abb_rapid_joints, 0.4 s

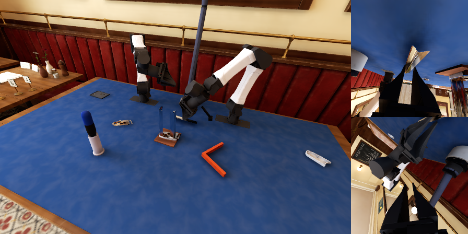R joints 36 -37 137 34 21 -91, 171 -43 213, -34 91 -24, -55 -40 -73, 15. L joints 55 -15 145 15 65 -30, 182 39 32, -4 -67 -75, 100 -5 -2, 20. Camera 900 226 560, -77 -26 -58, -35 94 4
T_ROB_R: MoveAbsJ [35.7,-37.0,136.7,33.9,20.6,-90.6], vmax, fine, tool0;
T_ROB_R: g_MoveTo 15.0;
T_ROB_L: MoveAbsJ [54.6,-14.6,144.6,15.3,65.1,-29.8], vmax, fine, tool0;
T_ROB_L: g_MoveTo 20.5;

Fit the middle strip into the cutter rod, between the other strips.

T_ROB_R: MoveAbsJ [35.8,-37.1,136.8,33.3,20.6,-89.9], vmax, fine, tool0;
T_ROB_L: MoveAbsJ [49.0,-24.2,144.9,20.8,55.3,-30.5], vmax, fine, tool0;
T_ROB_L: g_MoveTo 16.6;
